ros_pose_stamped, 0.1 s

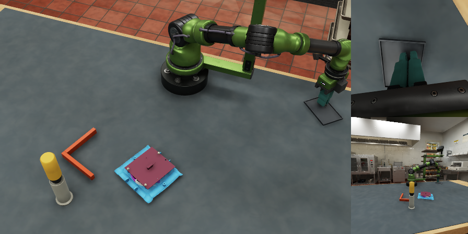R -47 484 20, 1 0 -100, -83 55 -1, 6. Camera 990 333 993, -61 -23 -76, -35 94 0
pose: {position: {x: -0.0472, y: 0.4841, z: 0.0197}, orientation: {x: -0.473, y: 0.881, z: -0.003, w: 0.003}}
gripper: {position: 0.0062}

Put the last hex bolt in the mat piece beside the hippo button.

pose: {position: {x: -0.0299, y: 0.4706, z: 0.0318}, orientation: {x: -0.482, y: 0.875, z: -0.021, w: 0.019}}
gripper: {position: 0.0036}
